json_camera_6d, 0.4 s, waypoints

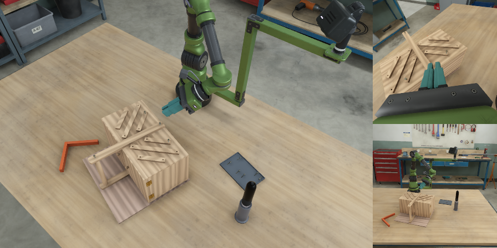R -67 -46 1041, -82 44 36, -12 -75 65, 6. Camera 1745, 0 -65 -76
{"arm": {"position": [-0.067, -0.046, 1.041], "rotation": [-0.559, -0.490, -0.669, -0.116, -0.752, 0.649], "gripper": 0.006}}

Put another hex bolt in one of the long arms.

{"arm": {"position": [-0.158, -0.087, 1.049], "rotation": [-0.242, -0.651, -0.720, 0.094, -0.754, 0.650], "gripper": 0.000}}
